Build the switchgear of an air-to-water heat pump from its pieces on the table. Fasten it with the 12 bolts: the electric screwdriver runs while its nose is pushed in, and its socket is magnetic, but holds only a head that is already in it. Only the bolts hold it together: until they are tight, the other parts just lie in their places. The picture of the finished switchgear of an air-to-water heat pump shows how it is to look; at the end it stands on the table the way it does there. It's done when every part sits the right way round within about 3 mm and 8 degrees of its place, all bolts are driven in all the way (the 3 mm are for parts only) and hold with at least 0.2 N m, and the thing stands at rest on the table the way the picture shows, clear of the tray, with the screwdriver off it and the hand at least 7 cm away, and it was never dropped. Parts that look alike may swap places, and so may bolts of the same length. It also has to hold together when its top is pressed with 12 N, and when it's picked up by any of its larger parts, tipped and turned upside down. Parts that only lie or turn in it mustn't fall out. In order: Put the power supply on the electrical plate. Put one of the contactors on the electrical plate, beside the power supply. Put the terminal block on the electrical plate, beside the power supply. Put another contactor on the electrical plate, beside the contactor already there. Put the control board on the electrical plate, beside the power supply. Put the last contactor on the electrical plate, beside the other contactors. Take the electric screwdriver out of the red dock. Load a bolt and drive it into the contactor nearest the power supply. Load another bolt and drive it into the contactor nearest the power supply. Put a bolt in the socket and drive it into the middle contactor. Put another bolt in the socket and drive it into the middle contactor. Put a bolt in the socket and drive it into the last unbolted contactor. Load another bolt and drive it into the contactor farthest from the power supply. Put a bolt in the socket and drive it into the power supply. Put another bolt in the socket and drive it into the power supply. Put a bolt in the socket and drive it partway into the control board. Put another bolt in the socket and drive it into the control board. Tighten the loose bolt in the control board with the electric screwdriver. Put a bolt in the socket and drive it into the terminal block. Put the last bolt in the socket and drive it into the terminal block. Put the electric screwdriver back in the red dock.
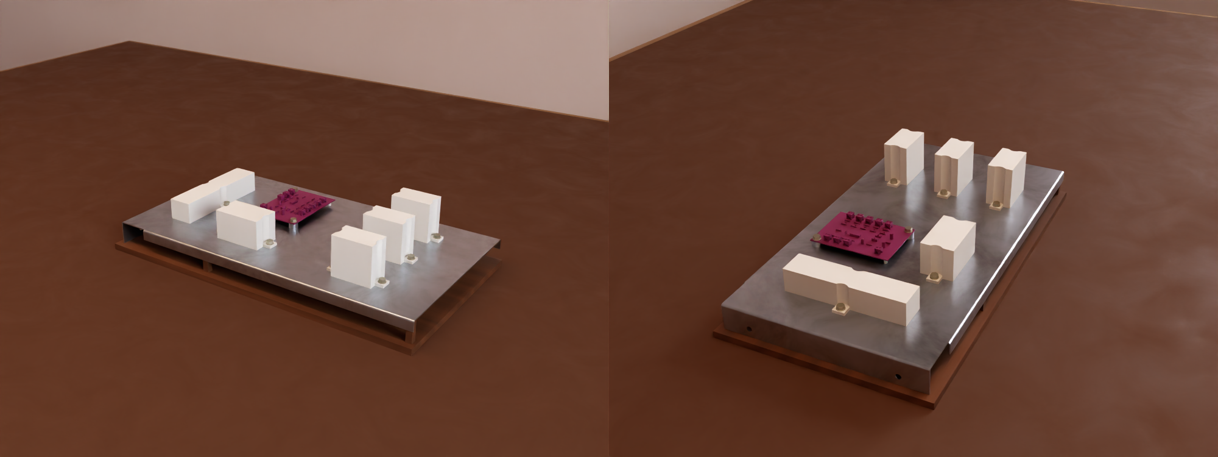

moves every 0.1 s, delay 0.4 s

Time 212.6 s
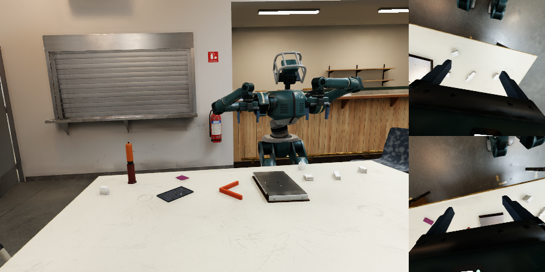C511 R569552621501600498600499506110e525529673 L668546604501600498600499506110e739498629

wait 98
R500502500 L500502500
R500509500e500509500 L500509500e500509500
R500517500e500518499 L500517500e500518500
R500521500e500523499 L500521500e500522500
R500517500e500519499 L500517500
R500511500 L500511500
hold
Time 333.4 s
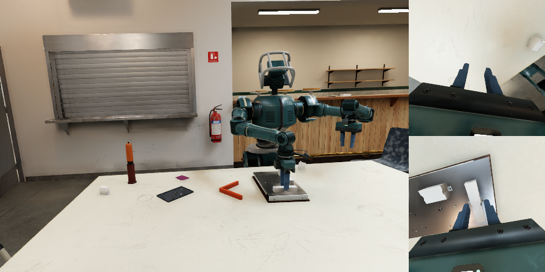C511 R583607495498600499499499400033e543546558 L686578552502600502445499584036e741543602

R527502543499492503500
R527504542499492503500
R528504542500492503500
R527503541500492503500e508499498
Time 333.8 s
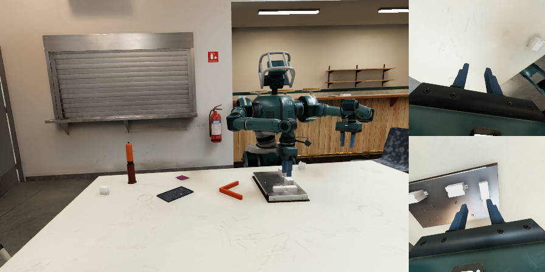C511 R589595503497600497504497400043e538541559 L686578552502600502445499584036e741543602

R528503542500492503500
R529503542500492503500
R529504542500492503500
R526503540499492503500
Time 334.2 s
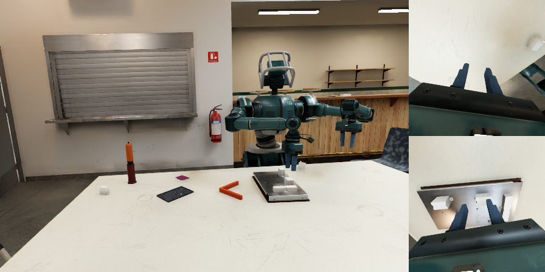C511 R600596521492600494516495401043e537542559 L686578552502600502445499584036e741543602

R526503540499492503500
R526503541500492503500
R527503543500492503500
R526502543500492503500e534496497
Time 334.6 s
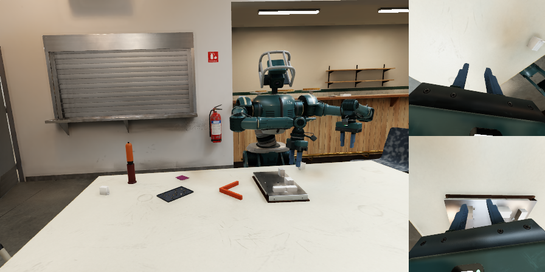C511 R612597539489599492528495404043e544542558 L686578552502600502445499584036e741542602

R526502544500492503500e538488498 Le500501500
R526502543500492504500
R527501542500493503500
R526503540500493503500
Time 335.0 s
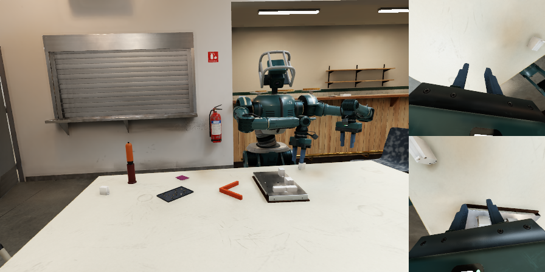C511 R623599557485598489539496408043e555544556 L686578552502600502445499584036e741542602

R522502533500494503500
R516502524501496502500
R509501513501498501500
R503501505500499500500
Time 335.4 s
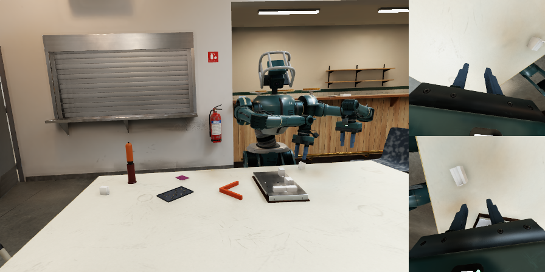C511 R634599575482597486550497413043e572541557 L686578552502600502445499584036e741542602

hold
hold
hold
hold
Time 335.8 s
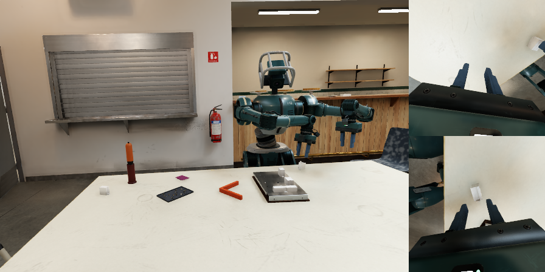C511 R641600586479597486555499417043e584542560 L686578552502600502445499584036e741542602

hold
hold
hold
hold
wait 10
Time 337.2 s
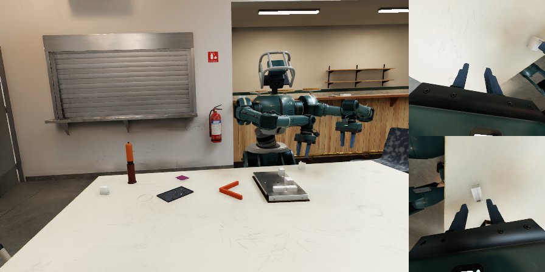C511 R641600586480597485556499417043e584542560 L686578552502600502445499584036e741542602

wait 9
R500503499
R499510496500499500500
R497516494
R496520494
R496521496
R496519496
R496515497
R497511499
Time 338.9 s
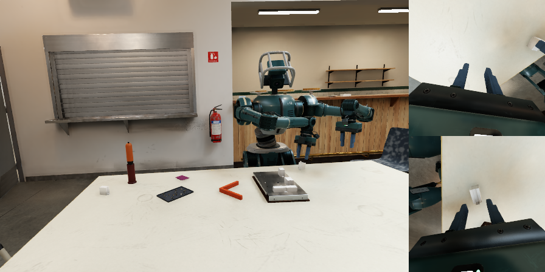C511 R640604584480597485556499417043e583543560 L686578552502600502445499584036e741542602

R499507500
hold
hold
R500500500500499499471
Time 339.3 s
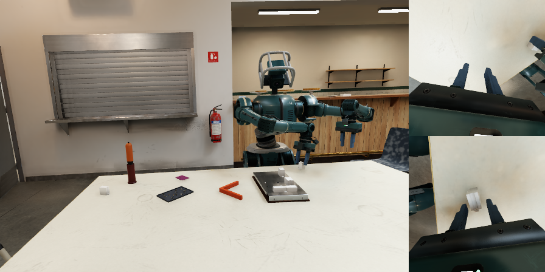C511 R638612583480597485556499417043e581547560 L686578552502600502445499584036e741542602

hold
R500500500500500500500
hold
R500500500
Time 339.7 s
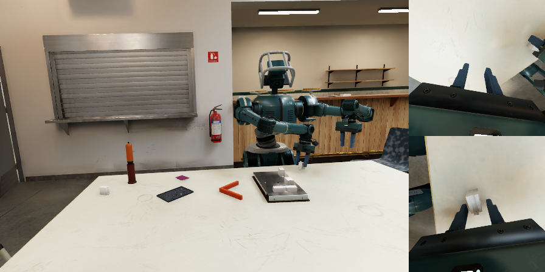C511 R638614583480597485556499417043e581548560 L686578552502600502445499584036e741542602

hold
hold
hold
hold
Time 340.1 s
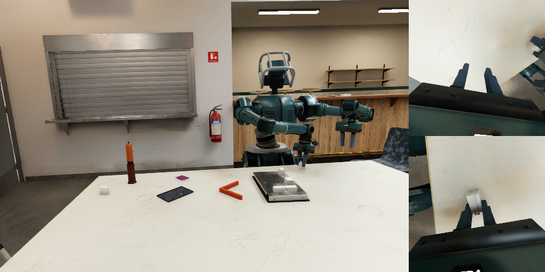C511 R638614583480597485557499418022e581548560 L686578552502600502445499584036e741542602

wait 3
R500498500
R501491501
R501482501
R501471501500500499500
R501463499500501498500
R501460492501503492500
R502464483501505485500 L499499500500500500506
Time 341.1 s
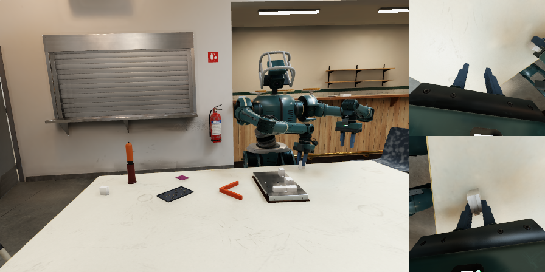C511 R638612583480597485557499418022e581547560 L686578552502600502445499584036e741542602

R503471474502508476500 L493496498500503502500
R506477468504511470500 L487491496499506505500
R507482465506512466500 L479485493499510509500
R508485465508511466500 L472480490498514512500
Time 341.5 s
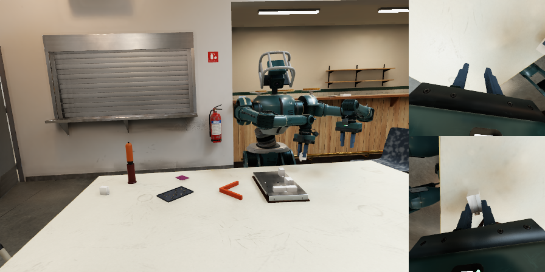C511 R639598582485598486555496417022e578540558 L686578552502600502445499584036e741542602

R507486466509510467500 L467477489497516513500
R505485465511510466500 L464475489496518515500
R504483466512509467500 L463473490495518515500
R505481466513508468500 L464474490494517515500
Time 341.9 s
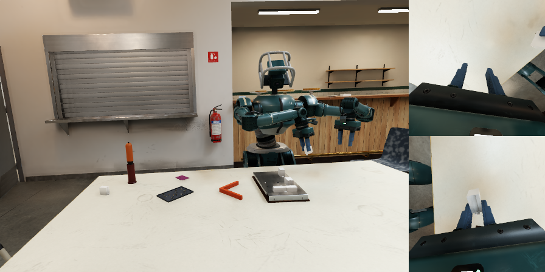C511 R641587569524597491537482409022e555543556 L681574551495600501452496588042e739542600

R506482468513506470500 L467481490494514513500
R506486472512505474500 L471491491495511510500
R508493481508503483500 L479502494497506506500
R511499491505501490500 L487509497499503503500
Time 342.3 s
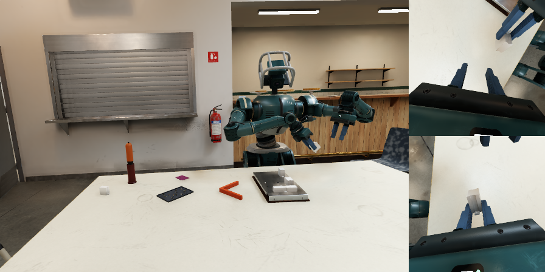C511 R644581555566575499515485402022e534557563 L667563546474597500477494597042e735542593

R509501497 L495508500
hold
hold
L500500500
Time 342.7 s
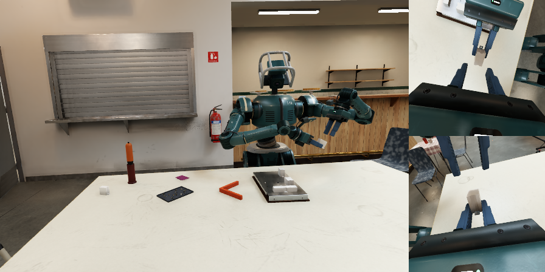C511 R647575543588547504505498400022e531568570 L655559543461592498494499600042e730544588

hold
hold
hold
hold
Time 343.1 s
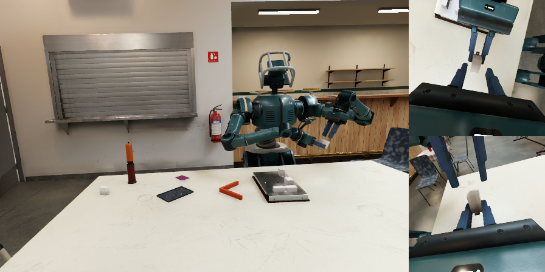C511 R649575543590544505505500400022e533569570 L653561543460591499495499600042e730545587

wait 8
L498505499500499500500
L495510498
L493514498
L493515500
L495513501500500499500
L496509500
L497505499
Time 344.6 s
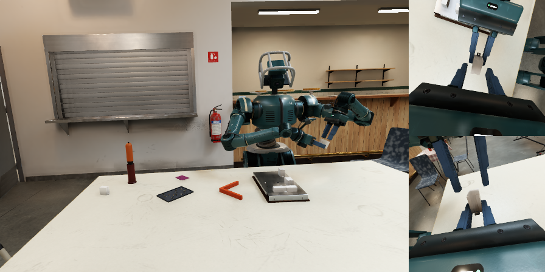C511 R649575543590544505505500400022e533569570 L652564542460592498494499600042e729546587

hold
hold
L500500500500500500471
hold
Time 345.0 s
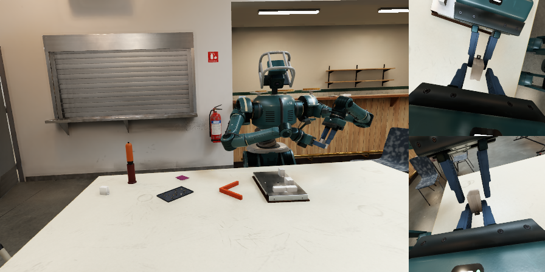C511 R649575543590544505505500400022e533569570 L650568542461592499494499600042e728548587

hold
hold
hold
hold
hold
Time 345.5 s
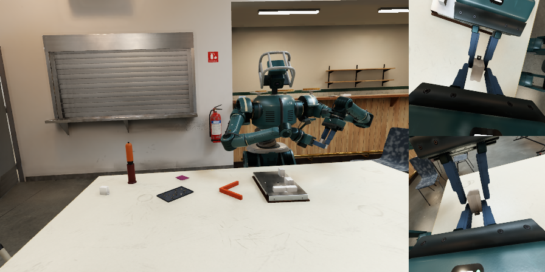C511 R649575543590544505505500400022e533569570 L650569542461592498494499600033e728548587

hold
L500500500500499500490
hold
R500500500500501500500
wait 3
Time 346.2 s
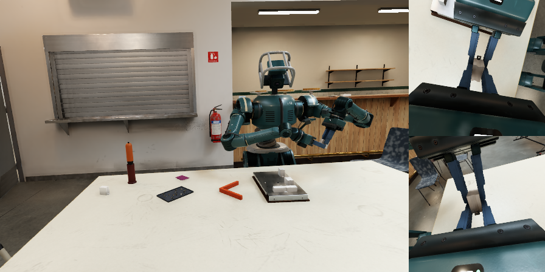C511 R649575543590544505505500400022e533569570 L650569542461592498494499600021e728548587

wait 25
R500500500500500500515
hold
L500500500500500500500
hold
hold
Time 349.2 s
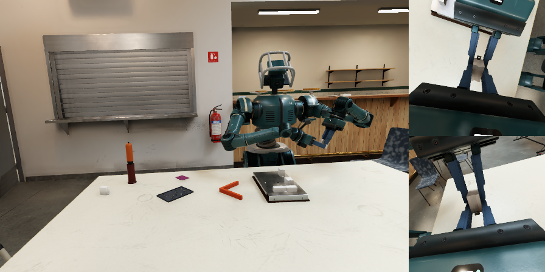C511 R649575543590544504505500400022e533569570 L650569542461592499494499600021e728548587

hold
R499500500 L501499500
R491496500 L504493501500499500500
R481491499 L508489501501497499500
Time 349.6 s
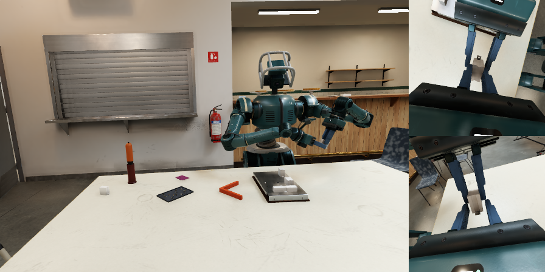C511 R649575543590544505505500400037e533569570 L650569542461592498493499600021e728548587

R469489501498500502500 L513495501505489497500
R460492503497499505540 L517505502509481495500
R456501510494496511540 L520513504511474493500
R455510517491494516540 L522516505511470491500
R453516520489493519538 L523518505511468490500
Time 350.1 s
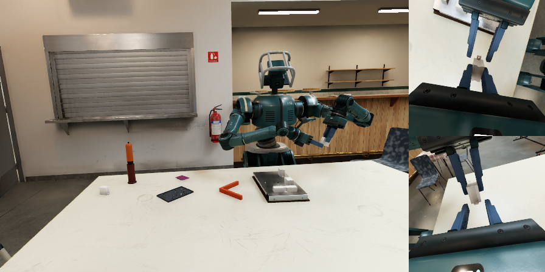C511 R644572543590544504505500400037e529569571 L652566542462592498490498599021e729547587

R453518520489492520500 L522519505510468491500
R453517520490491521500 L522520506508467491500
R453517520491490521500 L523520506507466490500e508498509
R453516520491489521500 L523519506506466490500
